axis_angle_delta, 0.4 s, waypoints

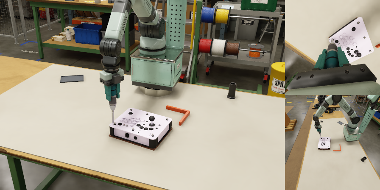R 534 -35 203, 0 0 -100, -84 54 0, 33. Camera 1645 509 829, -84 -31 -45, -34 94 0

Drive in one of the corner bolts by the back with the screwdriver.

position: 0.0 -0.1 2.6; rotation: 0.51 0.86 -0.03 0.2; gripper: 0.0
